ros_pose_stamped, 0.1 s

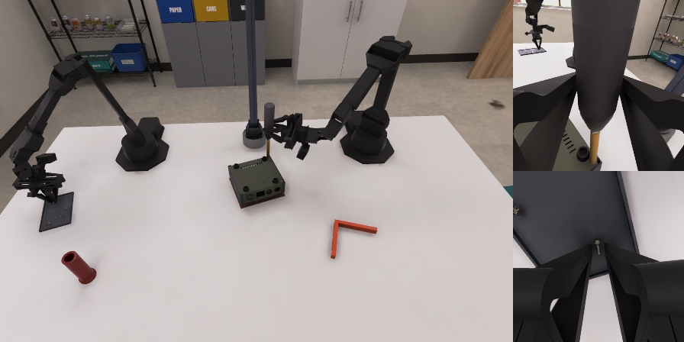R 307 -727 15, 1 0 -100, 3 -100 0, 11. L 182 49 212, -35 -93 -10, -94 35 1, 35. Camera 974 6 810, -70 0 -71, 2 100 -2
right_pose: {position: {x: 0.3067, y: -0.7271, z: 0.0153}, orientation: {x: 1.000, y: 0.015, z: 0.004, w: 0.002}}
right_gripper: {position: 0.0113}
left_pose: {position: {x: 0.1823, y: 0.0487, z: 0.2123}, orientation: {x: 0.427, y: -0.608, z: 0.377, w: 0.553}}
left_gripper: {position: 0.0346}

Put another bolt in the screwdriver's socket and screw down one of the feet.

right_pose: {position: {x: 0.3066, y: -0.7271, z: 0.0153}, orientation: {x: 1.000, y: 0.015, z: 0.005, w: 0.002}}
right_gripper: {position: 0.0068}
left_pose: {position: {x: 0.1823, y: 0.0487, z: 0.2124}, orientation: {x: 0.427, y: -0.608, z: 0.377, w: 0.553}}
left_gripper: {position: 0.0246}
